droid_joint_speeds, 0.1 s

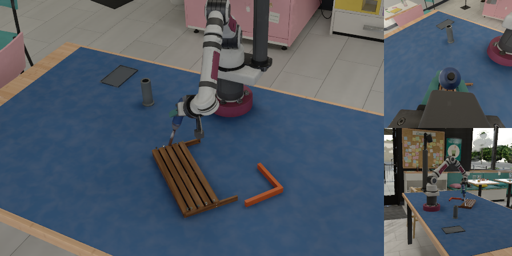R joints -16 42 91 -66 108 134, 330 -35 167, -41 -66 -63, -71 67 -23, 30. Camera 1446 665 1130, -68 -40 -61, -46 88 -6

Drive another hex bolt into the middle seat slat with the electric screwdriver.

[-0.27, 0.34, -0.25, -0.38, 0.50, 0.13, 0.99]
